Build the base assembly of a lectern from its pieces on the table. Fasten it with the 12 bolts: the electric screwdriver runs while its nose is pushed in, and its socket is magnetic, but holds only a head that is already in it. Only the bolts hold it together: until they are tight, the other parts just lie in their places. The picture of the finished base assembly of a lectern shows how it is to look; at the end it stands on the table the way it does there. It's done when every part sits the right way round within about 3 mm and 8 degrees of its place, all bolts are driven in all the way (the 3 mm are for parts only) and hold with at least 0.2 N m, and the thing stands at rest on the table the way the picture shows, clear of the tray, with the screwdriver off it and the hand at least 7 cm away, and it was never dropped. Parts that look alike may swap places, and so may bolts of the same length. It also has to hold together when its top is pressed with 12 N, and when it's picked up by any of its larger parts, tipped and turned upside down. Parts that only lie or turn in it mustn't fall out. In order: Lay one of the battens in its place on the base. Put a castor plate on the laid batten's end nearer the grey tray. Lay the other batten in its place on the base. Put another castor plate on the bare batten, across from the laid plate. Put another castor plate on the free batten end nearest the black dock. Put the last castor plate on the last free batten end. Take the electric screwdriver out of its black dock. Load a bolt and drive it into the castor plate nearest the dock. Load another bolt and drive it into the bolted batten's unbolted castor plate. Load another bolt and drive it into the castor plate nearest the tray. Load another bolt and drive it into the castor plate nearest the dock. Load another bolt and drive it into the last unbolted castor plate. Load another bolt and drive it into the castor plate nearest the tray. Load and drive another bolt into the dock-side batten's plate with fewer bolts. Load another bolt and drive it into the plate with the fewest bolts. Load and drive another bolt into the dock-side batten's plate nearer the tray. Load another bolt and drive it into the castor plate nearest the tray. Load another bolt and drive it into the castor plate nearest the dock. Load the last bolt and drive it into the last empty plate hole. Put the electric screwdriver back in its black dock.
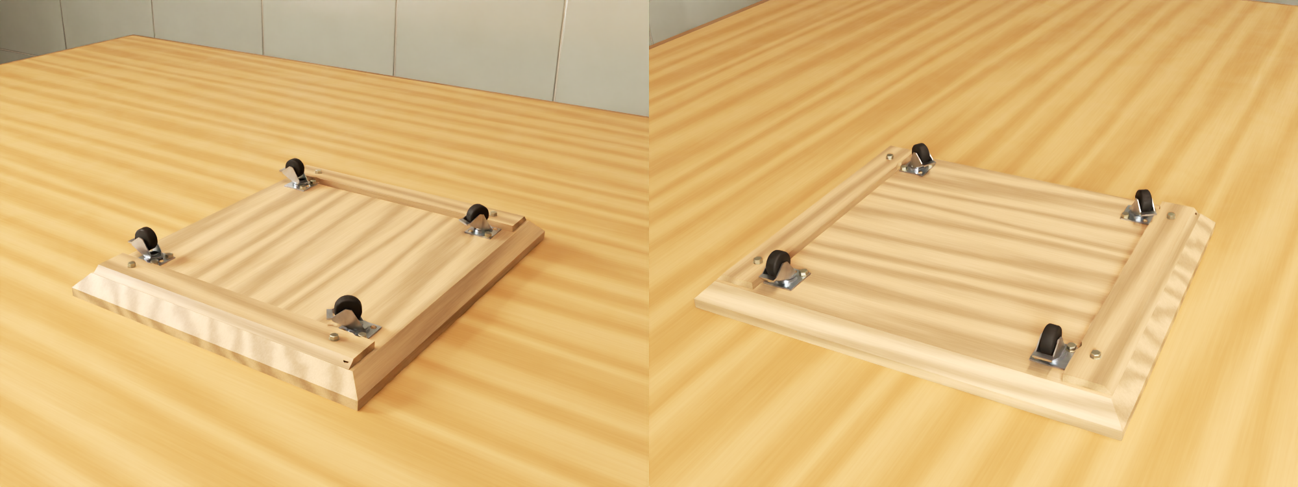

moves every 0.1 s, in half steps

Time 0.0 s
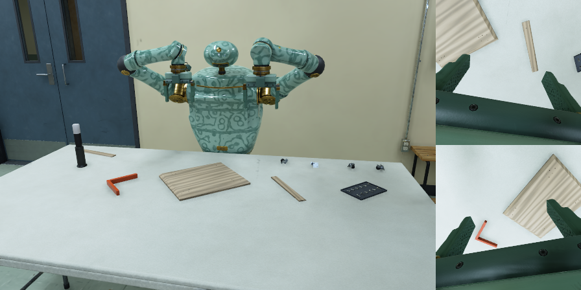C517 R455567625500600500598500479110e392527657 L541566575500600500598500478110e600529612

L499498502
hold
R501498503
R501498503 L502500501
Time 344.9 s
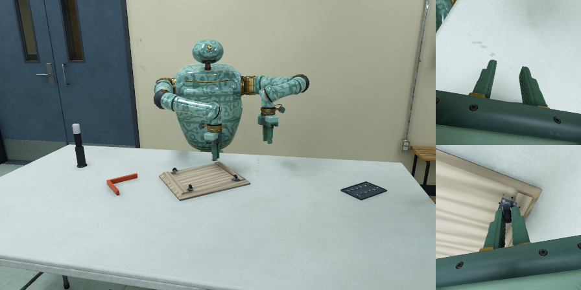C517 R495632611501600500550500586011e433567649 L555616624500600499534499406035e603556678

R497518501
R501510503
hold
hold
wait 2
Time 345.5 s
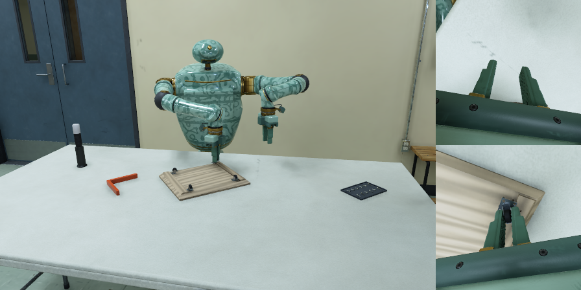C517 R495634611500600499550500587011e433569649 L555616624500600499534499406035e603556678

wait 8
R499500502
R498506499
R498510499
R498510499
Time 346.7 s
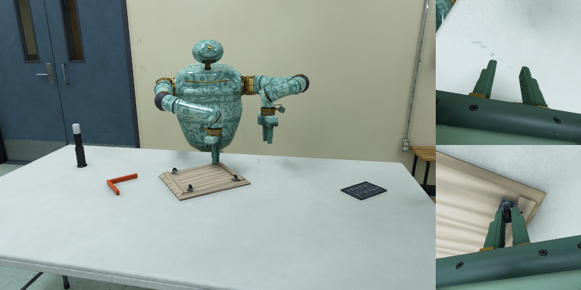C517 R495636611500600499550500587011e433570650 L555616624500600499534499406035e603556678

R500506500
R500504500
R500504500
hold
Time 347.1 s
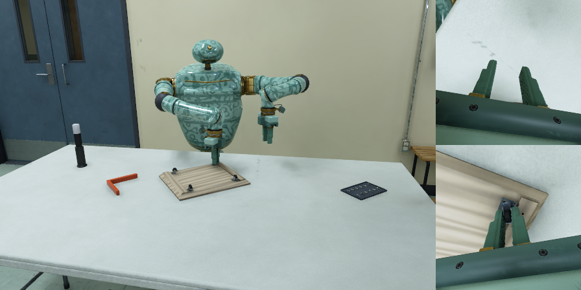C517 R495637611500600499550500587011e434570650 L555616624500600499534499406035e603556678

R499502502
R499502502
R499502502
R497504501
hold
R499498502
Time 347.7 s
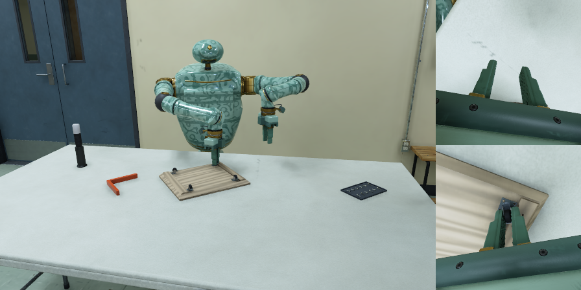C517 R495637611501600499550500587011e434571650 L555616624500600499534499406035e603556678

hold
hold
hold
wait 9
R499500502500500500514
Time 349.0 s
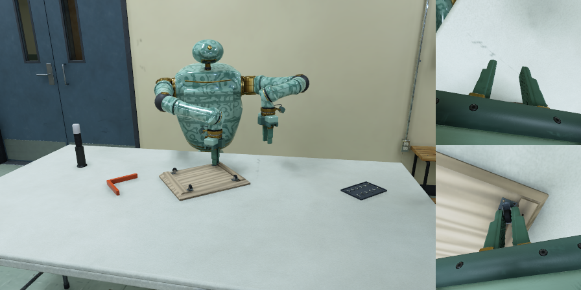C517 R495637611501600499550501587011e433571650 L555616624500600499534499406035e603556678

R497500501500500500509
hold
R500498500
hold
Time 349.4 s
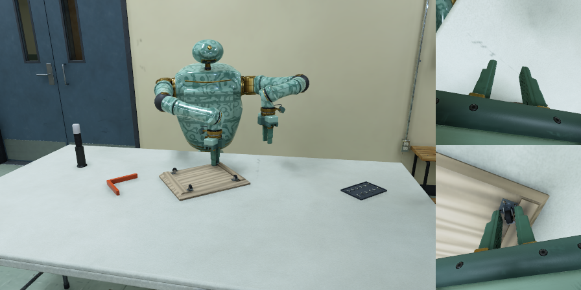C517 R494638611501600499550500587020e433571650 L555616624500600499534499406035e603556678

hold
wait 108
R499496502
R499492502
R500484500
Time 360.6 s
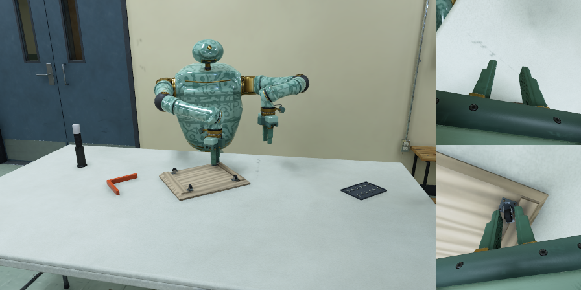C517 R494637611501600499550500587020e433570650 L555616624500600499534499406035e603556678

R500472500
R497458501
R492442504500504500500
R488426504500508500500
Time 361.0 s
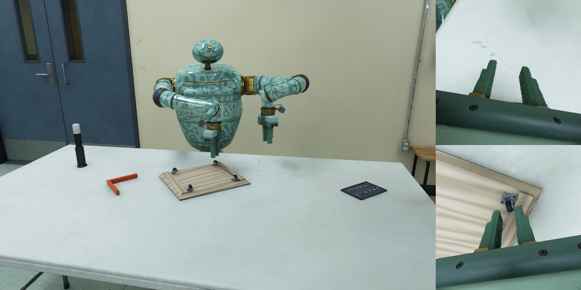C517 R493626611501600499552501586020e432565649 L555616624500600499534499406035e603556678

R482412502500510500500
R477404504500512500532
R470398506500516500500
R467396507502520501500
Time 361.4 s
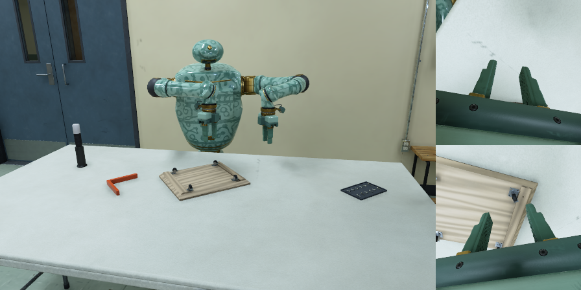C517 R488606612501600498560501580052e426553650 L555616624500600499534499406035e603556678

R465394508502522501500
R461400507500522500500
R452410508500520500500
R442426508502520501500
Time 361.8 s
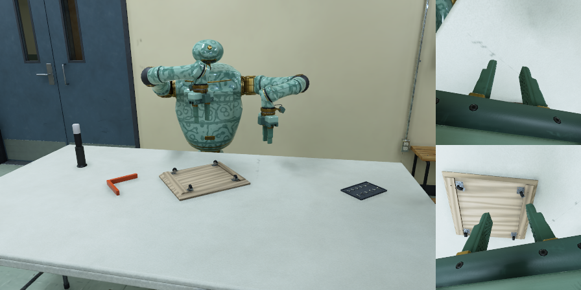C517 R479585613501600498572500570052e419541653 L555616624500600499534499406035e603556678

R428446510502520501500
R415466511502522501500
R402482513500522500500
R393492514500520500500
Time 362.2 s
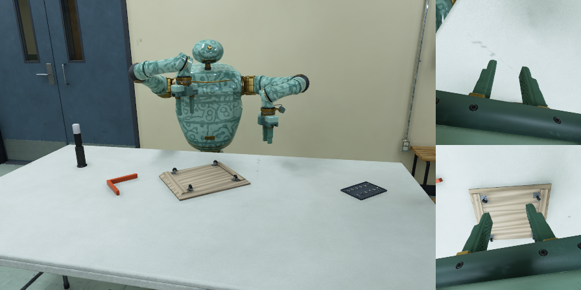C517 R460579615501600499582500557052e404537657 L555616624500600499534499406035e603556678

R388498514502520501500
R387500516502522501500
R389502518501522503500
R389502518501520503500
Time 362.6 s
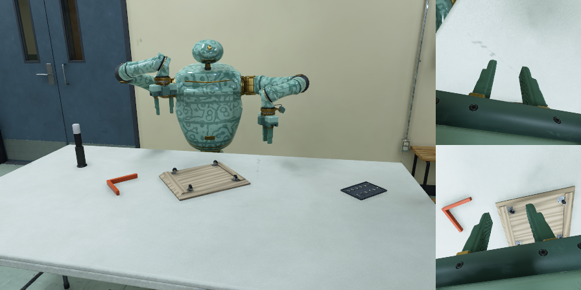C517 R439579617501600499589500546052e385538665 L555616624500600499534499406035e603556678

R387502518500520500500
R387502516500522500500
R389504517502522501500
R390504515502520501500
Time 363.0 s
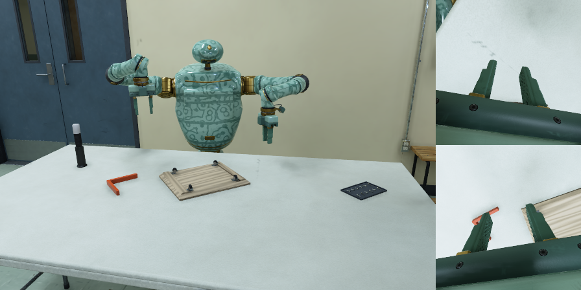C517 R412580620501600499596499529052e370540676 L555616624500600499534499406035e603556678

R387504516501520503500
R386502515501522503500
R386500515499522502500
R386498515499520502500
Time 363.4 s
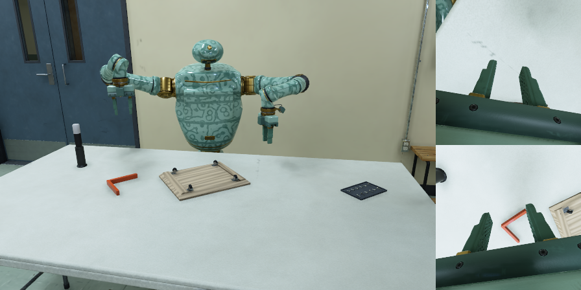C517 R391580623501600499599500516052e360543687 L555616624500600499534499406035e603556678

R387498516502520501500
R388498514502522501500
R391500513499522502500
R392502515499520502500
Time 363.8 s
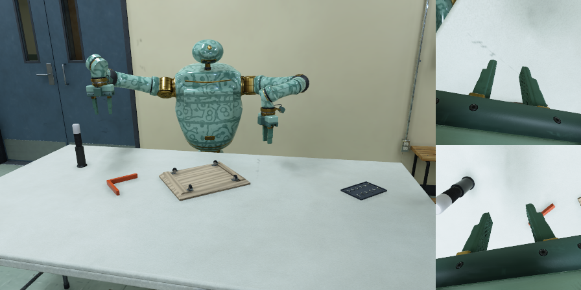C517 R364580626501600499600499499052e355546695 L555616624500600499534499406035e603556678

R391502517501520503500
R391502517501520503500
R396508515501520503500
R408512513501518503500
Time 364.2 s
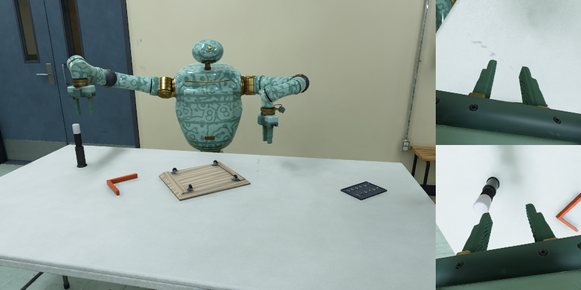C517 R342581629501600499599499484052e354547698 L555616624500600499534499406035e603556678

R423516512499514502500
R442516508499510502500
R462514505501506503500e501496498
R480508501500504504500 Le500500500
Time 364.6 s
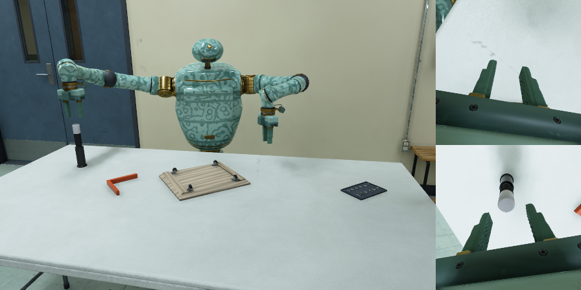C517 R332584630501600500598499478052e354547697 L555616623500600499534499406035e602555679

R492504504499502502500e500498500
hold
R499494497
hold
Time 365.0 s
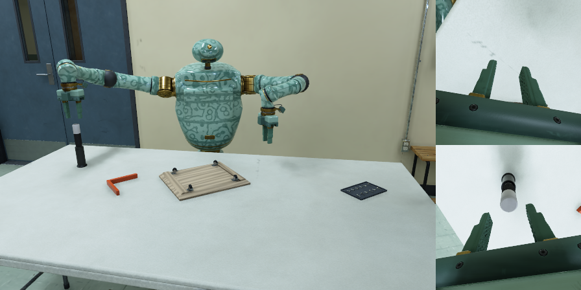C517 R331584630500600499597500477052e354547697 L555616624500600499534499406035e602556678

hold
hold
hold
R501498503
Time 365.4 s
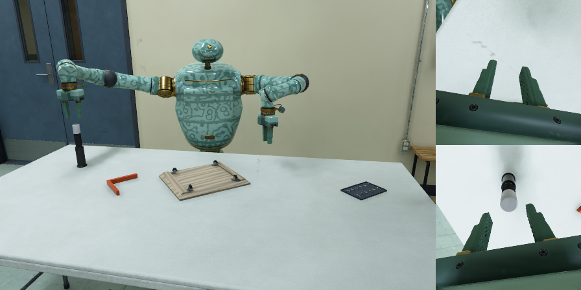C517 R331584630500600499597500477052e354547697 L555616624500600499534499406035e602556678

hold
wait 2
R499504502
R501512503
R501528503
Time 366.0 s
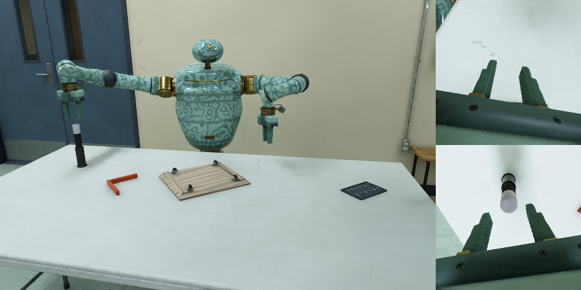C517 R331586630500600499597500477052e353548698 L555616624500600499534499406035e602556678

R502544501
R502554501
R503558499
R502558501
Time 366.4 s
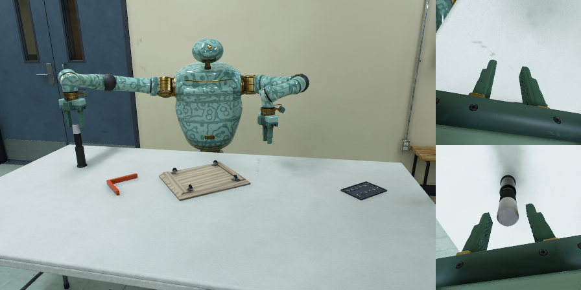C517 R331597630500600500597500477052e352553699 L555616624500600499534499406035e602556678

R499558502
R499554502
R499550502
R499536502
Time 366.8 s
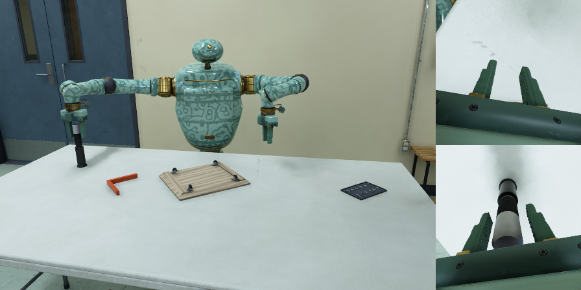C517 R331609630500600500597500477052e351557700 L555616624500600499534499406035e602556678

R499522504
hold
R499502502
R500500500500500500460
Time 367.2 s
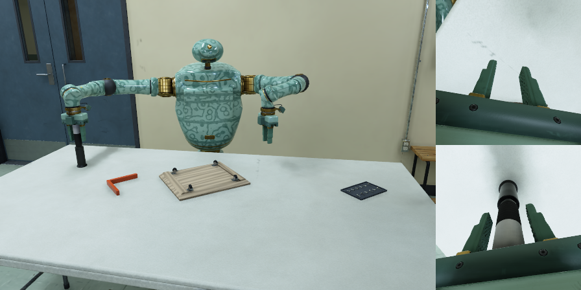C517 R331612630500600499597500477052e351558701 L555616624500600499534499406035e602556678

R500500500500500500460
R501498503499500502460
hold
R499498502500500500500
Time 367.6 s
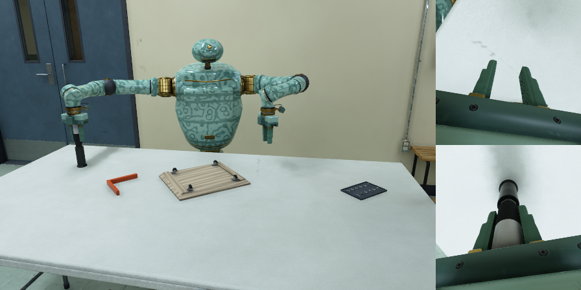C517 R331612630499600499597500477031e350558701 L555616624500600499534499406035e602556678

hold
hold
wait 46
R501494503
R501486503
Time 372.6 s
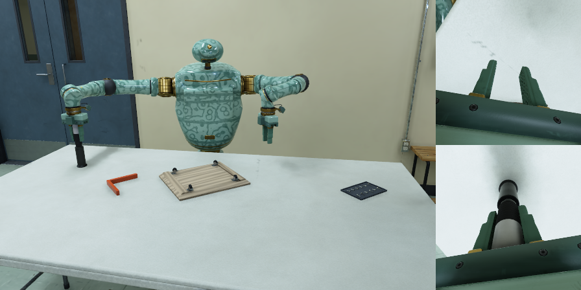C517 R331612630500600499597500477031e350558701 L555616624500600499534499406035e602556678

R501474503
R502464501
R503450499
R504440501
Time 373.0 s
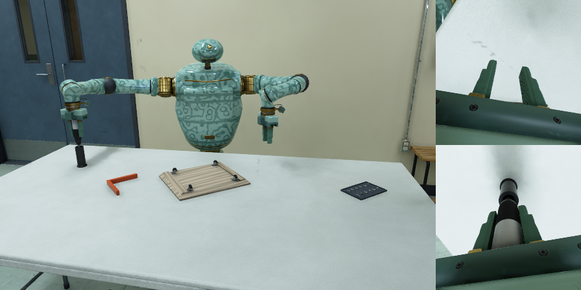C517 R331607630500600499597500477031e351556701 L555616624500600499534499406035e602556678

R504426501
R502416501
R502414501
R502418501
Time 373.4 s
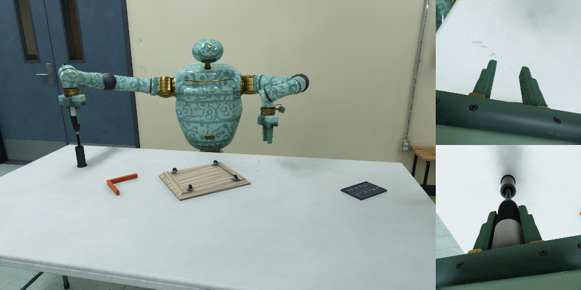C517 R331589630500600499597500477031e352550699 L555616624500600499534499406035e602556678

R502436501
R501454498
R500474500
R500488500
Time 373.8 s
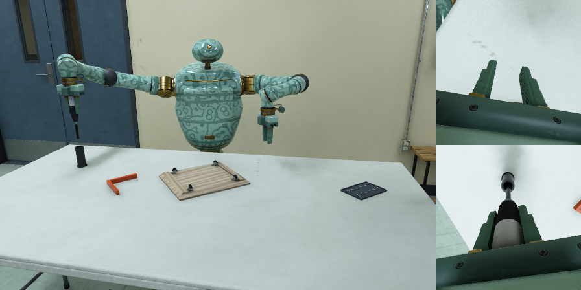C517 R331579630500600499597500477031e355545696 L555616624500600499534499406035e602556678

Re502492501
hold
hold
hold
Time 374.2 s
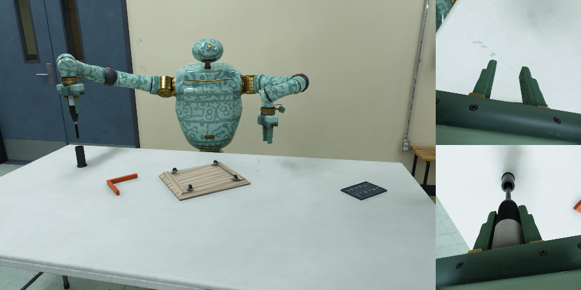C517 R331579630500600499597500477031e355544696 L555616624500600499534499406035e602555679

hold
B501502500
B504505499
B506509498
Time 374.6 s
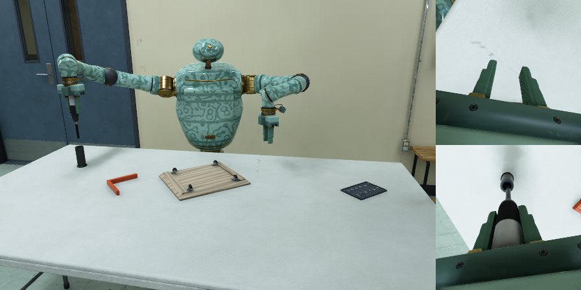C517 R333578629500600499597500477031e356544696 L556616623501600499534499406035e603555678

B508512497
B511515496
B513518496
B515521495
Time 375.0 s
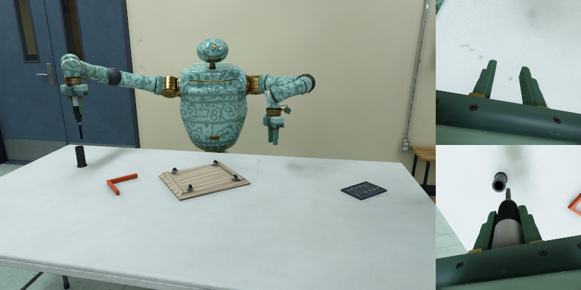C517 R338579626500600499597500476031e361544693 L561616617501600499533499405035e609555672

B517524495
B519527494
B521529493
B522530493
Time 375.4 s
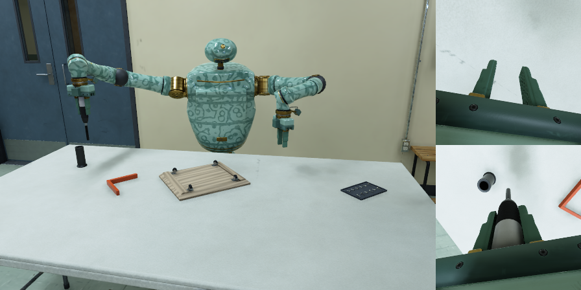C517 R348579621500600499597500474031e372544687 L571616607500600499531499405035e619555662

B523531493
B524533493
B524534492
B524535492
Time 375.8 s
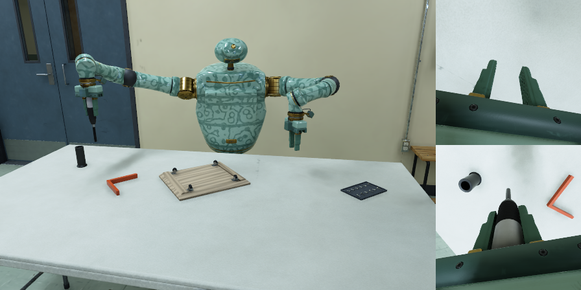C517 R359579614499600499596500472031e384544680 L582616596500600499529499404035e631555650

B524534492
B525534492
B524533493
B523532493
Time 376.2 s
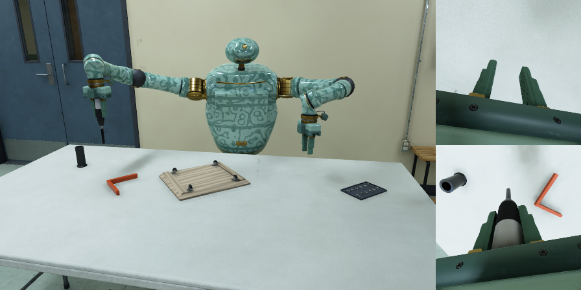C517 R369579608499600499595500470031e397544672 L591616585500600499527499404035e643555636

B522531493
B521530493
B520528494
B518525494
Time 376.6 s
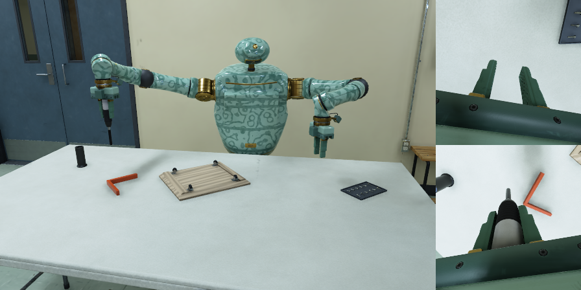C517 R381578601499600499595500468031e409544665 L602616573500600499525499403035e654555624

B516522495
B514519496
B512516496
B509513497
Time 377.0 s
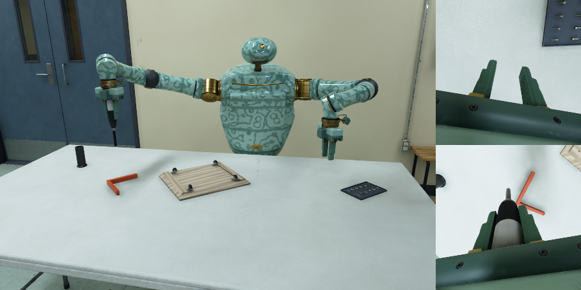C517 R386578597499600499594500467031e416544660 L607616566500600499524499403035e660555616

B507510498
B505507499
hold
hold
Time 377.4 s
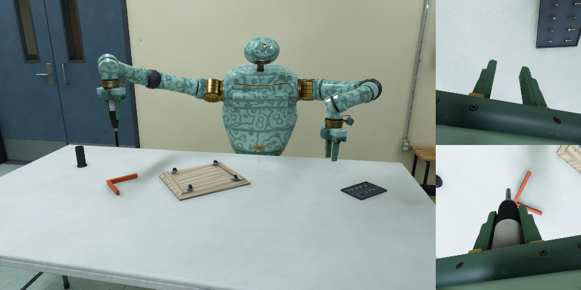C517 R389579595499600500594500467031e419544659 L610616564500600499523499403035e663555613

hold
hold
hold
hold
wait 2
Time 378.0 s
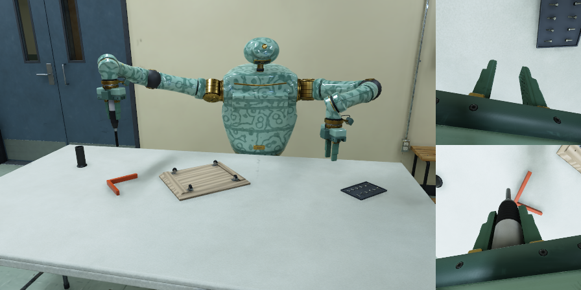C517 R388579595499600499594500467031e419544659 L609616564500600499523499403035e663555613

hold
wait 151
R510496502500494500500 L503500499500506500500
R521494501498486499500 L506504496500514500500
R538494501496474499500 L512510492500528500500
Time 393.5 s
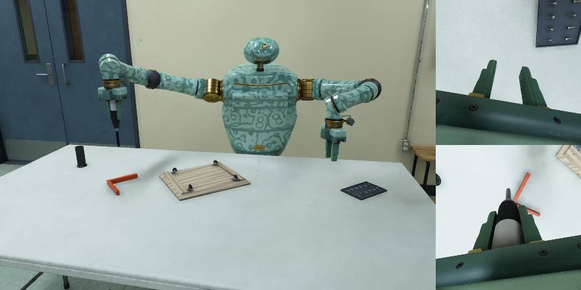C517 R390578595499600499596500471031e418545660 L610617563500600499518499402035e663556613

R555492501496460499500 L519514488500540500473
R575490498496444499500 L526518482500556500500
R595488497495432496500 L532522476500570500500
R610486498493424495500 L536526471497578501500
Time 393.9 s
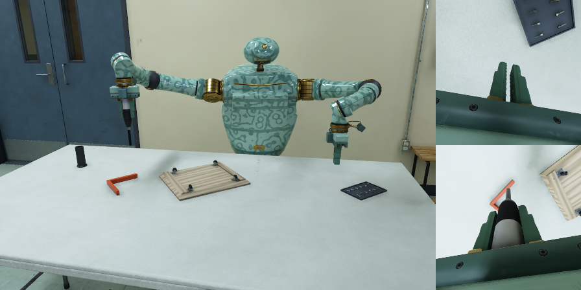C517 R406577595501600496600499510031e417547665 L615621559500600499478500402007e663556613

R616486498492420497500 L536528471497582501500
R615488500490418498500 L534528472498582499500
R613492501490418498500 L532530471500578500500
R611494500489418500500 L528532476500570500500
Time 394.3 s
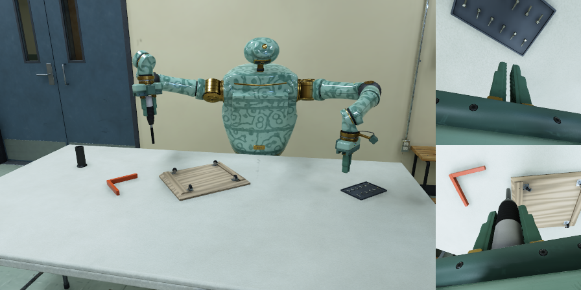C517 R430575595505599491577502564031e416548667 L623627553499600499427499431007e662558612

R615490500489418500500 L524536481498558499500
R614488497489418502500e509480482 L520534486498542499500
R612488497488418504500 L513530488498528499500
R612488497486418503500 L505522491498516499500
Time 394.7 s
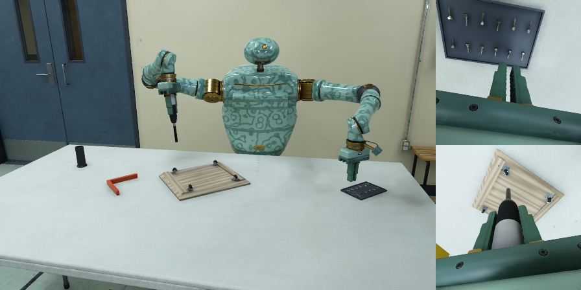C517 R454574595509599487527510596031e418544663 L627635550500600499409500459007e661562611

R616490498486418503500 L503514497
R616492498483418505500 L501508503
R614492497483418506500
R612490497482418508500
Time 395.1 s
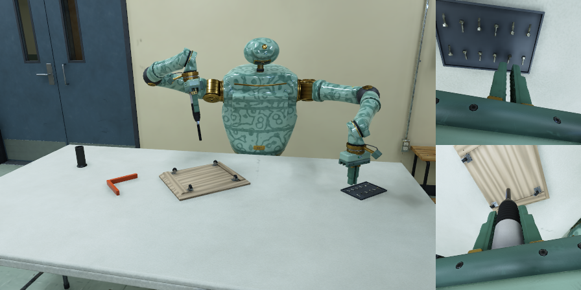C517 R479572595514598483467521592031e422540653 L627637549500600499408500462007e661563611

R614490497482420508500e537466447 L500498500
R615490500482420508500
R616492498481420510500
R614494497481420512500
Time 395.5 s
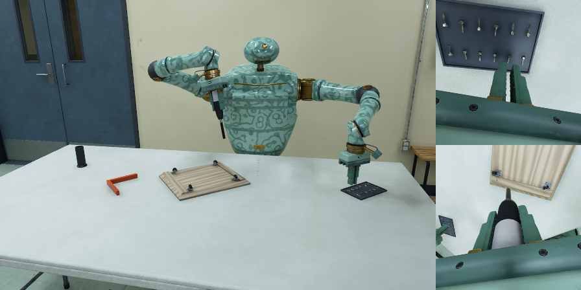C517 R503571595517596479420526554031e431533641 L627637549500600499408500462007e660563611

R617492496479420511500
R610490498479426511500
R596492499481434510500
R577494501485448507500
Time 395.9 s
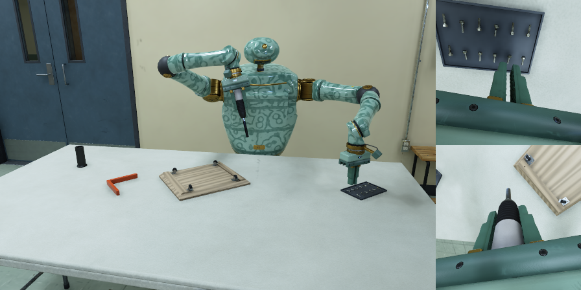C517 R523570595520595476403522507031e445528629 L627637549500600499408500462007e660563611

R558496500489460507500
R536494501492474504500
R521494501496486500500
hold
